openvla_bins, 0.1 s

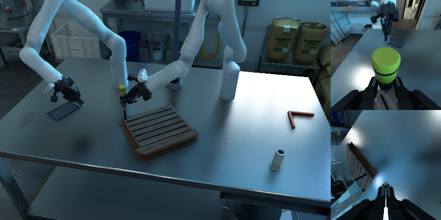R -428 -41 1336, 63 68 38, -68 25 68, 2. L -191 -54 1288, -82 40 42, 11 -60 79, 31. Camera 914, 0 -79 -61

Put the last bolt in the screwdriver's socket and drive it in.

131 130 125 117 121 119 0 129 128 128 128 128 128 1
